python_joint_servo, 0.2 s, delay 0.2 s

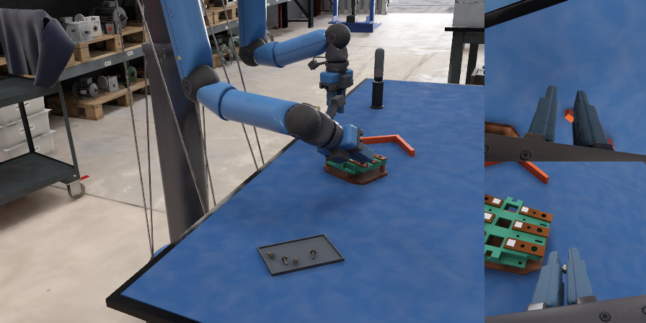R joints 13 5 84 55 -75 68, 550 -145 94, 42 71 -57, 88 -19 43, 11. L joints -9 -10 118 1 -108 -17, 365 168 97, 0 -1 -100, 44 90 -1, 22. Torso joints 716. Base. Camera 852 -1228 559, -47 79 -39, 87 49 -6
right.servo_j([0.232, 0.090, 1.466, 0.957, -1.307, 1.190])
right.gripper.move(0.011)
left.servo_j([-0.160, -0.168, 2.059, 0.009, -1.889, -0.289])
left.gripper.move(0.022)
torso.move(0.716)
base.move(0.000, 0.000, 0.000)

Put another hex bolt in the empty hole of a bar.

right.servo_j([0.100, 0.137, 1.243, 1.269, -1.247, 1.380])
right.gripper.move(0.000)
